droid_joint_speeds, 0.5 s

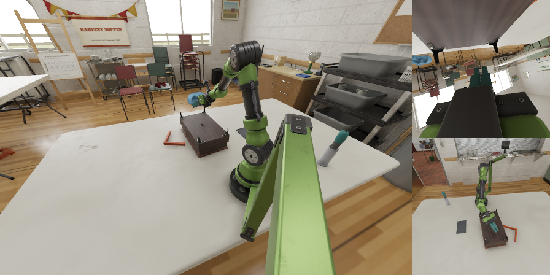R joints 25 20 -27 115 85 43 63, 424 -308 190, 80 -16 -57, 27 95 12, 6. Camera 16 421 561, 33 -73 -60, -91 -41 0

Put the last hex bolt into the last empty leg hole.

[-0.64, 0.29, -0.10, 0.27, 1.72, 0.31, -1.54, 1.00]
